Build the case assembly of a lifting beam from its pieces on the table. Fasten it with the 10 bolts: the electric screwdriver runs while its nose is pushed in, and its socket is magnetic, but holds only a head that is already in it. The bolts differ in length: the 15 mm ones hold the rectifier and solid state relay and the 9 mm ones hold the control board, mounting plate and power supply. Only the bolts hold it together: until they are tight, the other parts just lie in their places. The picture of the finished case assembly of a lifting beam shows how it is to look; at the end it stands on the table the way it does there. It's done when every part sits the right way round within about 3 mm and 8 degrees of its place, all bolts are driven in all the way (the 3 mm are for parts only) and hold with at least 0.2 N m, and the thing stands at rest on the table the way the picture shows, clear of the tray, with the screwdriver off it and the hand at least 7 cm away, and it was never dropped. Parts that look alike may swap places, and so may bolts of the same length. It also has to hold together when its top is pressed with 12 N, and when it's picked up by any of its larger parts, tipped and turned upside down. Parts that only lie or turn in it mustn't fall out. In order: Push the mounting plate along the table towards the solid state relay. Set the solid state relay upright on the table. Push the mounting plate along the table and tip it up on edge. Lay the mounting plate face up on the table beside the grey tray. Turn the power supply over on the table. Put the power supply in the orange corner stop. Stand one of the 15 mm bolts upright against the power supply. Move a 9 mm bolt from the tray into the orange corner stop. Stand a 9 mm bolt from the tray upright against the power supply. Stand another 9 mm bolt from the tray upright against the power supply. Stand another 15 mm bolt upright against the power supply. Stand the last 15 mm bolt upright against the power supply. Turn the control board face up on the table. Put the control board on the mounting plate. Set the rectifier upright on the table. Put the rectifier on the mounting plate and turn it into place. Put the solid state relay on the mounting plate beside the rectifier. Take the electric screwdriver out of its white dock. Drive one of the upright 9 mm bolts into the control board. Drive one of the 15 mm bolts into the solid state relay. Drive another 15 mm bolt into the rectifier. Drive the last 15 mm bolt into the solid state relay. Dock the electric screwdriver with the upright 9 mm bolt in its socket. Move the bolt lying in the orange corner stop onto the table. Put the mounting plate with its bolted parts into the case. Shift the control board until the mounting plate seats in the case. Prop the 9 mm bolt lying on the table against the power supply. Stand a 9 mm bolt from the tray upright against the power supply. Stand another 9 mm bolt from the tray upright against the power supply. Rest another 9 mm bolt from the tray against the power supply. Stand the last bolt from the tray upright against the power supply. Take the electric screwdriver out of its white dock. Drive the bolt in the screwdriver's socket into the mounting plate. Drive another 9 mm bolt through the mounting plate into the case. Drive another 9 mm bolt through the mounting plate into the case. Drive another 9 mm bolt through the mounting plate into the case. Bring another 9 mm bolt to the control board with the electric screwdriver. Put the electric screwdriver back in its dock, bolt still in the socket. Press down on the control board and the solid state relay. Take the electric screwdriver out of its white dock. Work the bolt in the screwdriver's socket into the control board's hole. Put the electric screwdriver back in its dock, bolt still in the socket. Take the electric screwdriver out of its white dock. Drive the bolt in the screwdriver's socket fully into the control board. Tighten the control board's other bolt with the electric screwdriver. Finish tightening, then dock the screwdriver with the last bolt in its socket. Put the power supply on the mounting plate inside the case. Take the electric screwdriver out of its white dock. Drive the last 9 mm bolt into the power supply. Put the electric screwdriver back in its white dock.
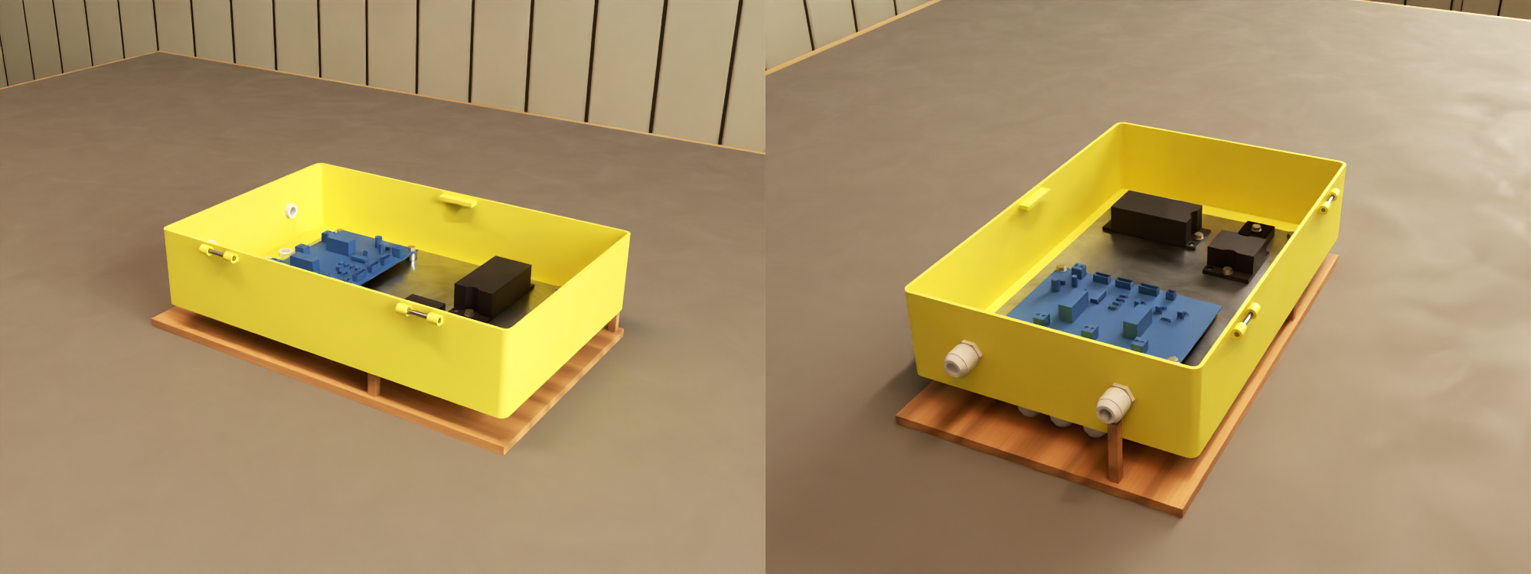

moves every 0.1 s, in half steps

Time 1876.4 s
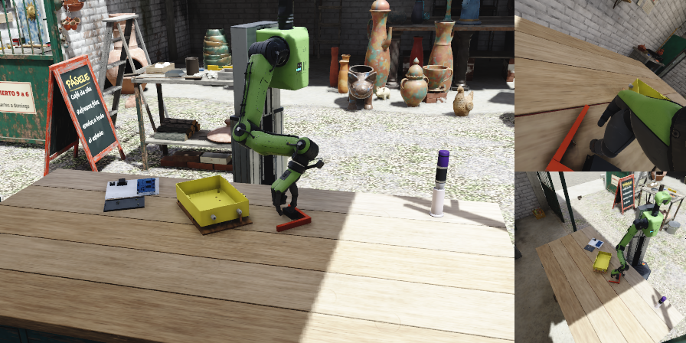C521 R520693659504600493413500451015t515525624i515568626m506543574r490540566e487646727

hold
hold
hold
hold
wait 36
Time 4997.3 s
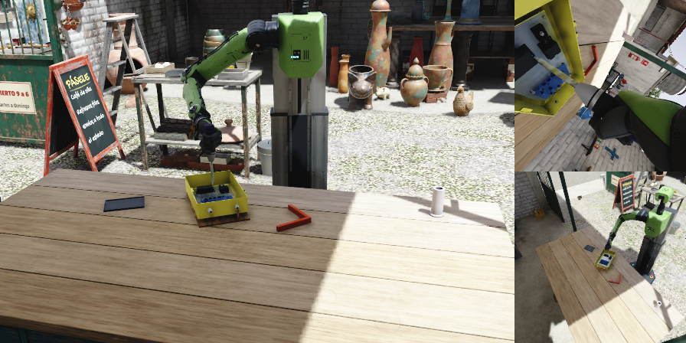C521 R448648697466516407593518469000t536565602i520535572m505534571r491530567e429609816

Rt497506496
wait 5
Rm501508485
hold
hold
Rm500508485
hold
hold
hold
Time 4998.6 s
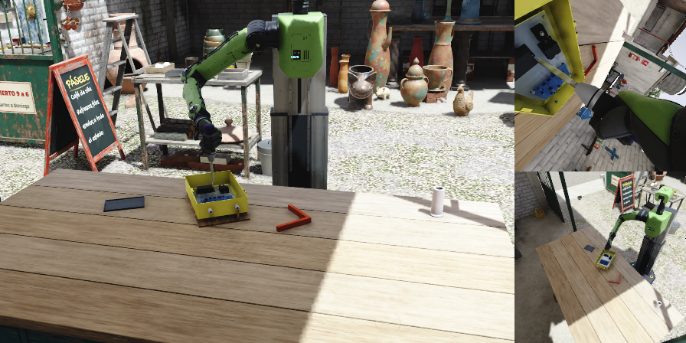C521 R448648697466516407593518469000t536565601i520535572m506534571r491530567e429609816

hold
hold
hold
Rt498506497
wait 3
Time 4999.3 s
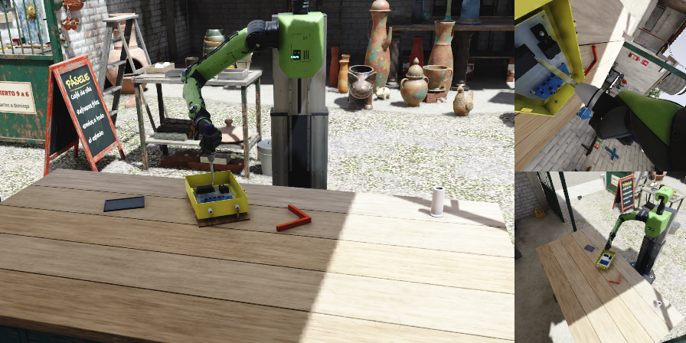C521 R448648697466516407593518469000t537565602i520535572m506534571r491530567e429609816

R503500501
R503504501501502497500
R503506501501504497500
R501504502502504499500
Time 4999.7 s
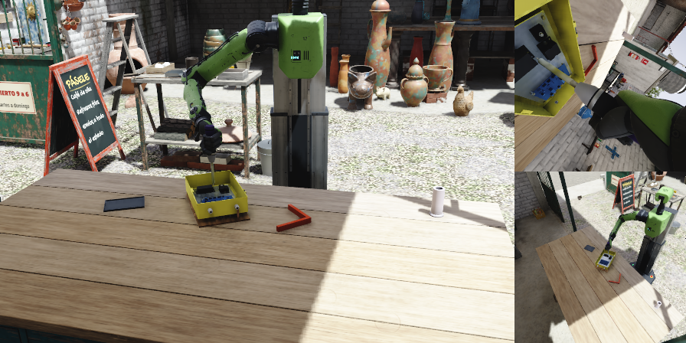C521 R448649697465516408593517468000t537565602i520535572m506534571r491530567e430610816

R499506503503504501500
R499508503502506499500
R501508502
R501504502500504500500
